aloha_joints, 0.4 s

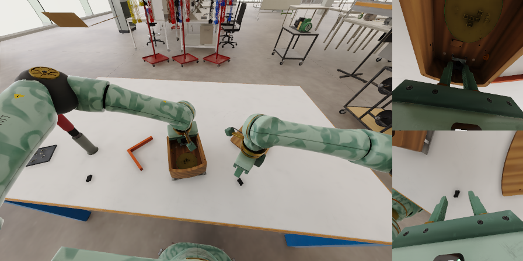R joints 84 39 -89 119 108 -107 54, 414 -136 847, 0 0 -100, 87 -49 0, 50. L joints 105 21 -116 98 94 -79 123, 535 100 832, 28 8 -96, -29 96 0, 24. Torso joints 266. Base. Head 6 48. Camera 175 7 1299, 67 6 -74, 10 -100 0
[1.824, 0.370, -2.021, 1.716, 1.648, -1.387, 2.151, 0.22, 1.468, 0.680, -1.545, 2.084, 1.891, -1.871, 0.947, 0.46, 0.266, 0.000, 0.000, 0.000, 0.096, 0.833]

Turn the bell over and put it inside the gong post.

[1.823, 0.369, -2.023, 1.722, 1.645, -1.387, 2.160, 0.00, 1.469, 0.680, -1.545, 2.083, 1.891, -1.871, 0.947, 0.46, 0.266, 0.000, 0.000, 0.001, 0.096, 0.833]
